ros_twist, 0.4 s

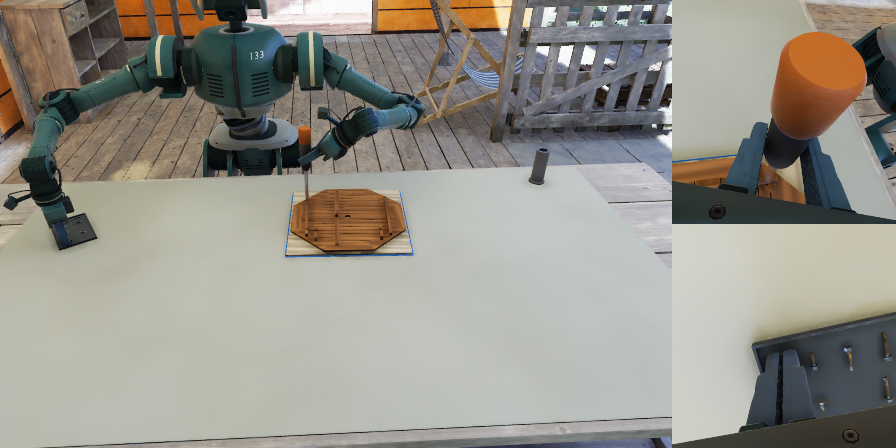R 465 -454 16, 0 1 -100, -85 -52 0, 2. L 322 190 159, -28 -76 -59, -94 35 0, 29. Base. Camera 1610 221 793, -83 3 -55, 5 100 -1

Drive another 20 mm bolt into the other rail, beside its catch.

right_twist: {linear: {x: 0.000, y: 0.000, z: 0.000}, angular: {x: 0.00, y: 0.00, z: 0.00}}
right_gripper: {position: 0.000}
left_twist: {linear: {x: 0.000, y: 0.000, z: 0.000}, angular: {x: 0.00, y: 0.00, z: 0.00}}
left_gripper: {position: 0.000}
cmd_vel: {linear: {x: 0.000, y: 0.000}, angular: {z: 0.000}}
